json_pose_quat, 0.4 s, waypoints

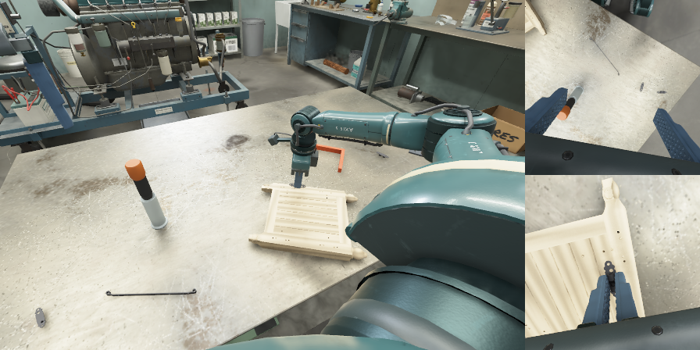R 438 -486 77, 0 0 -100, 64 -76 0, 9. L 446 19 443, 0 0 -100, 0 100 0, 110. Base. Head -40 41. Camera 94 -54 578, 58 -49 -66, -64 -77 0
{"right": {"position": [0.438, -0.486, 0.077], "rotation": [0.001, -0.939, -0.343, -0.001], "gripper": 0.009}, "left": {"position": [0.446, 0.019, 0.443], "rotation": [0.000, 0.000, -1.000, 0.000], "gripper": 0.110}, "base": [0.000, 0.000, 0.000], "head": [-0.699, 0.716]}

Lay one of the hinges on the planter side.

{"right": {"position": [0.437, -0.486, 0.070], "rotation": [0.001, -0.940, -0.341, -0.002], "gripper": 0.008}}
